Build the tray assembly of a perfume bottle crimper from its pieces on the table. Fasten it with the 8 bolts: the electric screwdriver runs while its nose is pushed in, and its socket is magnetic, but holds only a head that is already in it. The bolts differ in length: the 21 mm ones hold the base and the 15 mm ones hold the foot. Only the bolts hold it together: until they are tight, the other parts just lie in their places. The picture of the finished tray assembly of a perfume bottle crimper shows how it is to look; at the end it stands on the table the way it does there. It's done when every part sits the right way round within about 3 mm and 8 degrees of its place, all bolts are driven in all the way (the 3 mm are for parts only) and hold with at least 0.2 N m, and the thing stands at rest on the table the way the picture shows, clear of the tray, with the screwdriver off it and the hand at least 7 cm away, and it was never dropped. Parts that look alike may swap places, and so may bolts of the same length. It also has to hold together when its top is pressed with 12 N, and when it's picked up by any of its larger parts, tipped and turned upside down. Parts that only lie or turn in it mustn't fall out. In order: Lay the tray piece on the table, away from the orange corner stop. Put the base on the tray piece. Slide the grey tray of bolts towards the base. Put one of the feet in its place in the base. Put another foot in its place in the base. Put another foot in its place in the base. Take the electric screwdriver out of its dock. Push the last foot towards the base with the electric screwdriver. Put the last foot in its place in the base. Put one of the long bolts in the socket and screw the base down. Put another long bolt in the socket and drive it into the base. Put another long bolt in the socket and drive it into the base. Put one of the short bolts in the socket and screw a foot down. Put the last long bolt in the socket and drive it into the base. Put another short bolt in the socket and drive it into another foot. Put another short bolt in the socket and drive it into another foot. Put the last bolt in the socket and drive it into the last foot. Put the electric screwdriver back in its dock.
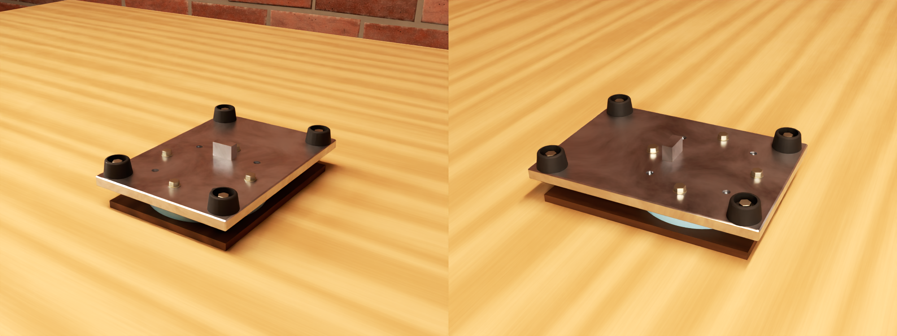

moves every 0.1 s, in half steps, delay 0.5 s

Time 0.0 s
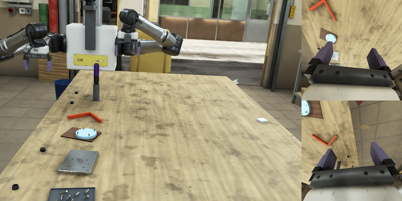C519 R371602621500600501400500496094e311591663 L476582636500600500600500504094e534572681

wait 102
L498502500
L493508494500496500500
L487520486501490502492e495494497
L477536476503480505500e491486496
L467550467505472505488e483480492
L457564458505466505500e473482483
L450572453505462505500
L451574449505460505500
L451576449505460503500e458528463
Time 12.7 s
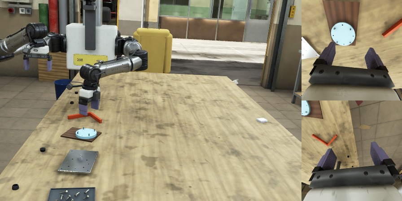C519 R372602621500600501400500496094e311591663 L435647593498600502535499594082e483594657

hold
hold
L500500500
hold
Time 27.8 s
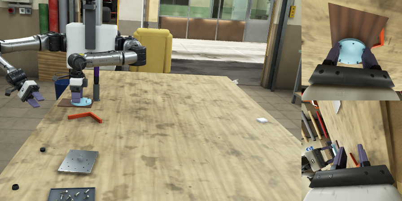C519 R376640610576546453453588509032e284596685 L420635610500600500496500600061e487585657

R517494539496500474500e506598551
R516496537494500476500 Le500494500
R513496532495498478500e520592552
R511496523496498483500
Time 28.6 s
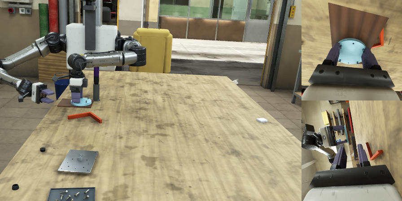C519 R384639629586506450494600501032e283633705 L420635610500600499496501600061e487584657

R536500480
R522500487
R510500494
hold
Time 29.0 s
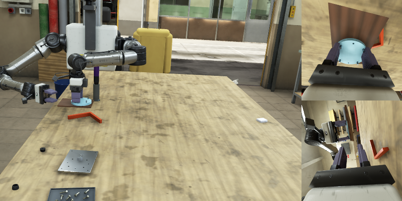C519 R388639630587500450500600500032e287637703 L420635610500600500496501600061e487585657

hold
hold
hold
hold
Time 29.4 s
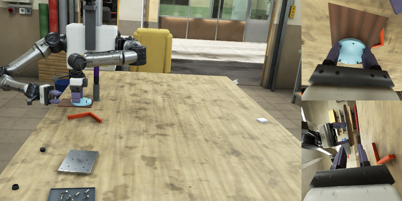C519 R395639626587500450500600500032e290636697 L421635610500600499496501600061e487585657

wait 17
R500500500500500500495
R505500497
R514500493498500500494
R524498485498500500504
R533500482
R536500478
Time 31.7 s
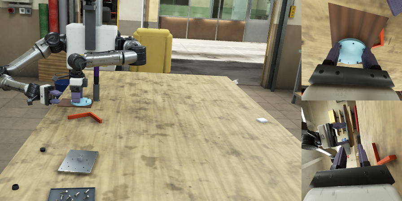C519 R395639626587500450500600500032e290635697 L420635610500600499496501600061e487585657

R536500478
R531500481
R525500483
R515500489
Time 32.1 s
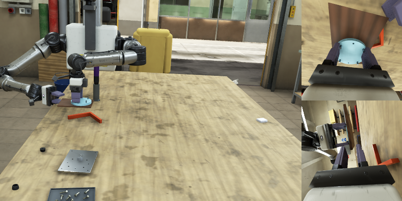C519 R399639623587499450500600499026e293635692 L420635610500600500496501600061e487585657

R507500496
hold
hold
R500500500500502502474
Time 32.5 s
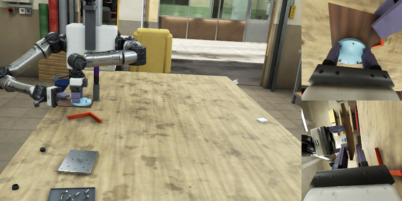C519 R406639619587499450500600499026e299633686 L420635610500600499496501600061e487585657

hold
R500498500500500500500
hold
hold
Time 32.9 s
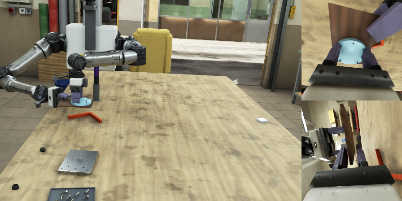C519 R407639618587499450500600499026e299633685 L420635610500600499496501600061e487585657

R500500500
hold
hold
hold
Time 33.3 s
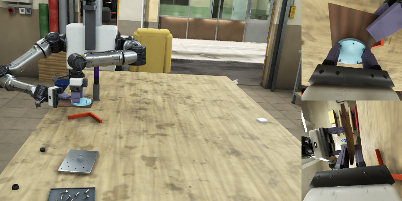C519 R407639618586500449500600499010e299631684 L420635610500600499496501600061e487585657

hold
hold
hold
hold
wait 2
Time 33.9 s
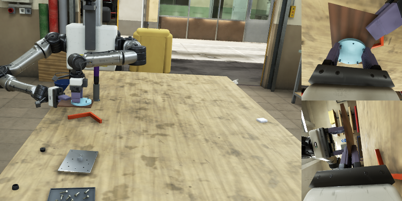C519 R407639618586500449500600499006e299631684 L420635610500600499495501600061e487585657

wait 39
L500500500500500500514
L500500500500500500513
hold
hold
hold
hold
hold
L500494500
L500484500
L500464500
L502444500
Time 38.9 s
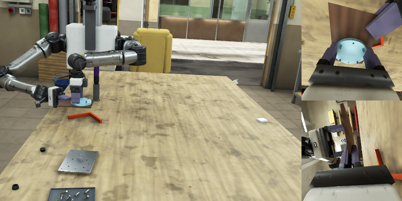C519 R407639618586500449499600499006e299631684 L420635610500600499495501600074e487585657

L520434503
L544438507
L569454511e562472517
L583472514
L591484516
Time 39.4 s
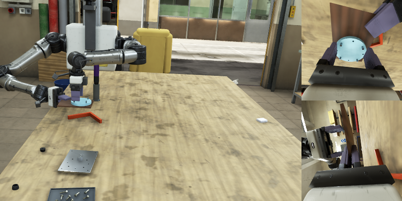C519 R407639618586500449499600499006e299631684 L420630610500600499496501600074e488581658

L591488516
R500492500 L591488516
R500482500 L589488516e572492534
R500474498 L589488514
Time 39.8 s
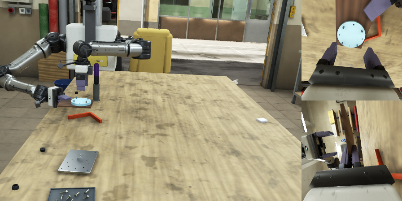C519 R407639618586500449499600499006e299631684 L431618612500600499495501600074e499576661

R500472498 L589488514
R500482500 L585490515
L575490514
L555494510
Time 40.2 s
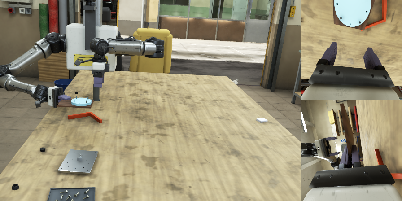C519 R407638619586500449499600499006e298629683 L450616616500600499496501600074e516575668

L535496507
L518498502
hold
L500500500
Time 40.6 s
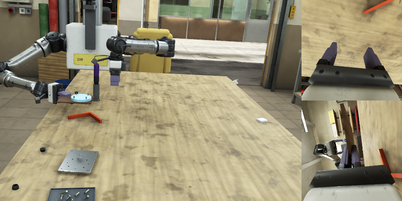C519 R407634618586500449499600499006e297624681 L469613619500600499496501600074e529575676

hold
hold
R500498500
R500492500 L498494500e498488501
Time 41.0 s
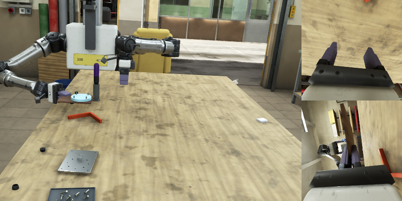C519 R407634618586500449499600499006e297624681 L475613620500600499496501600074e532576678

R500480500e498486500 L500482500
R500466500e501472502 L500466500e500464500
R500452500e501458504 L500452498e500454498
R502446500e501450502 L500446498e499446498
R502436500e501442502 L500438500e500436500
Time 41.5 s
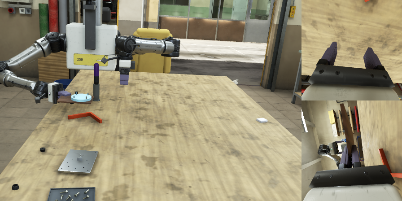C519 R407633618586500449500600499006e297624681 L475612620500600499496501600074e532575679

R500432500e503436503 L500434500e500432498
R500432500e502434507 L500434500e500432498
R500436500e506438510 L498436500e501436496
R500444500e507444512 L500444500e503442495
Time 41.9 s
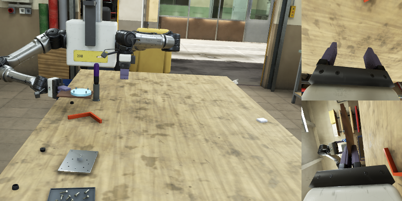C519 R407624618586500449500600499006e297615681 L475603620500600499496501600074e532565679

R500454500e507452512 L500454500e503452495
R500466500e509464513 L500468500e505466495
R500482500e509480513 L500482500
Le503494497
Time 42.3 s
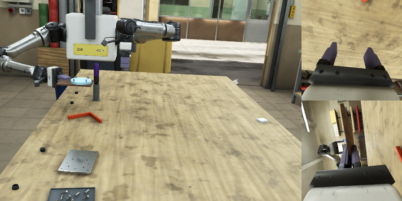C519 R407610618586500449500600499006e296601680 L475589620500600499496501600074e531551679

hold
R502500500
hold
hold
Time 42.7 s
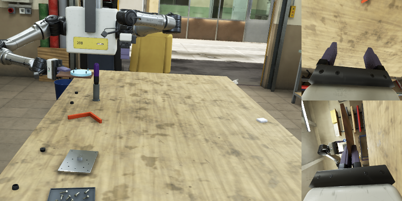C519 R407602618586500449500600499006e297594680 L475581620500600499496501600074e532543679

R500498500
L500500500 B500500501
B500502507
B500506516
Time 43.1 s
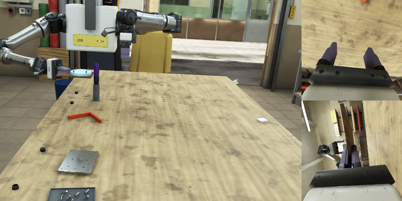C519 R407603618586500449500600499006e297594681 L475581620500600499496501600074e532544679

B500509525
B500512534
B501516543
B502519551
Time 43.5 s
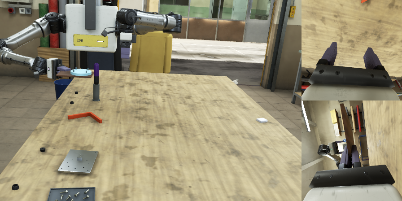C519 R408603618587500450499600499006e298594680 L476581620500600499495501600074e533544680

B502522559
B503524565
B505527571
B507529575
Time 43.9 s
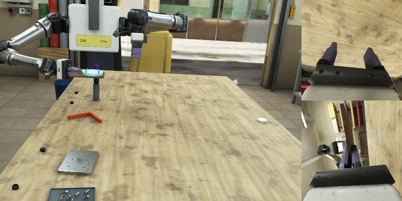C519 R426603619591500459499600499006e311594670 L494582627500600499485501599074e545544691

B509530579
B511530581
B513531583
B515530584
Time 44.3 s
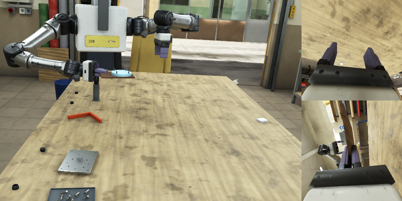C519 R462603623597500476500600499006e339594651 L527582644500600499467501594074e565544717

B517529584
B518527581
B519525578
B520522575
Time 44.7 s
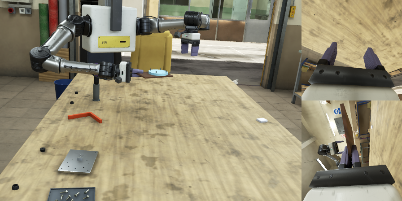C519 R507602635600500500500600499006e381594634 L565581671500600499446501584074e585544751

B519519570
B518516564
B516514557
B514511550
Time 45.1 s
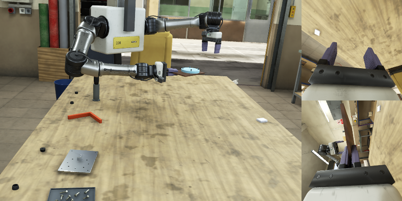C519 R549602655597500524500600499006e427594623 L597581704501600499427501568074e596544786

B513508542
B510506533
B507505524
B504503515
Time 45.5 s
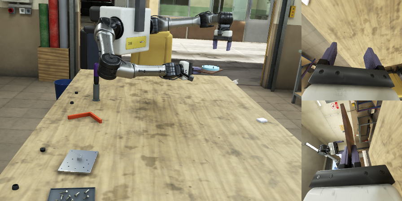C519 R578602675591500542500600499006e464594620 L616581732501600499415501553074e599544812

hold
hold
hold
hold
